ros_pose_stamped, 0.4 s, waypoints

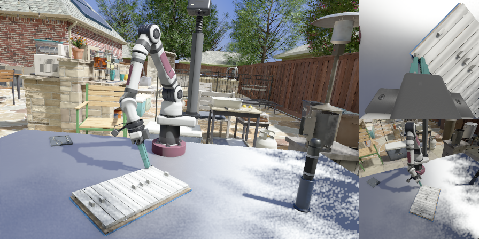R 257 -66 35, 2 33 -94, 100 -2 2, 6. Camera 1064 57 396, -98 -1 -21, -3 100 7
pose: {position: {x: 0.2566, y: -0.0660, z: 0.0355}, orientation: {x: -0.704, y: -0.690, z: -0.127, w: 0.112}}
gripper: {position: 0.0061}

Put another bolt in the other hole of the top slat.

pose: {position: {x: 0.2567, y: -0.0661, z: 0.0341}, orientation: {x: -0.704, y: -0.690, z: -0.127, w: 0.112}}
gripper: {position: 0.0211}
